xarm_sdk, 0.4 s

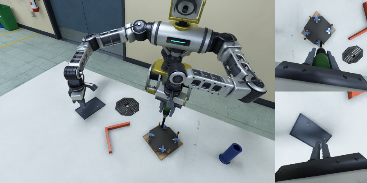R 454 -400 64, 2 3 -100, 89 45 3, 9. L 418 30 156, 1 0 -100, -17 -99 0, 36. Base. Camera 856 24 658, -70 -21 -68, -32 95 4
right.set_servo_cartesian([453.9, -400.4, 63.9, 178.3, -0.8, 116.9])
right.set_gripper_position(67)
left.set_servo_cartesian([417.8, 30.0, 155.7, 179.9, -0.7, -9.7])
left.set_gripper_position(281)
base.move(0.0, 0.0, 0.0)

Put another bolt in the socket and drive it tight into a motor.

right.set_servo_cartesian([453.6, -419.3, 46.1, 180.3, 2.0, 118.3])
right.set_gripper_position(72)
left.set_servo_cartesian([418.0, 30.1, 152.5, 179.8, -0.8, -9.7])
left.set_gripper_position(205)
base.move(0.0, -0.1, 0.0)
